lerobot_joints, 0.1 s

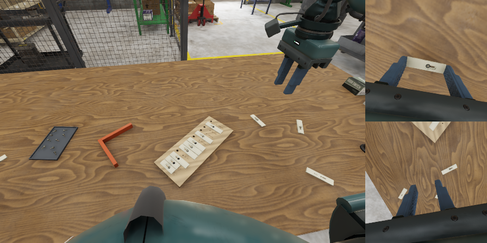R joints 114 67 -96 104 -77 103 130, 421 -338 244, 0 0 -100, 100 -3 0, 34. L joints 82 97 -96 105 -95 77 19, 322 523 46, -1 4 -100, 18 -98 -4, 72. Torso joints 311. Base. Camera 109 -13 480, 68 -12 -72, -17 -99 0
{"right_j1.pos": 113.5, "right_j2.pos": 66.5, "right_j3.pos": -96.0, "right_j4.pos": 104.0, "right_j5.pos": -76.9, "right_j6.pos": 102.7, "right_j7.pos": 130.2, "right_grip.pos": 31, "left_j1.pos": 81.5, "left_j2.pos": 96.8, "left_j3.pos": -95.7, "left_j4.pos": 105.2, "left_j5.pos": -95.1, "left_j6.pos": 77.1, "left_j7.pos": 19.3, "left_grip.pos": 65, "t1.pos": 310.9, "forward.pos": 0.0, "left.pos": 0.0, "turn_left.pos": 0.0}

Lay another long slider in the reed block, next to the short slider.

{"right_j1.pos": 113.5, "right_j2.pos": 66.5, "right_j3.pos": -96.0, "right_j4.pos": 104.0, "right_j5.pos": -76.9, "right_j6.pos": 102.7, "right_j7.pos": 130.2, "right_grip.pos": 31, "left_j1.pos": 81.6, "left_j2.pos": 96.6, "left_j3.pos": -94.9, "left_j4.pos": 107.3, "left_j5.pos": -95.2, "left_j6.pos": 77.9, "left_j7.pos": 16.3, "left_grip.pos": 62, "t1.pos": 310.9, "forward.pos": 0.0, "left.pos": 0.1, "turn_left.pos": 0.0}
